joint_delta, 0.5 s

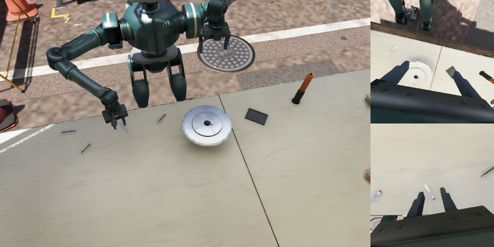R joints 103 51 -115 101 -85 73 -145, 466 -260 849, 1 0 -100, 22 -98 0, 40. L joints -11 132 41 113 -42 93 -136, 332 250 1136, 0 0 -100, 0 100 0, 110. Torso joints 328. Base. Camera 1240 -89 1914, -55 12 -83, 22 98 0

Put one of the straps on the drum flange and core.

R452519480565431450388500 L500500500501500500500500 B500500500
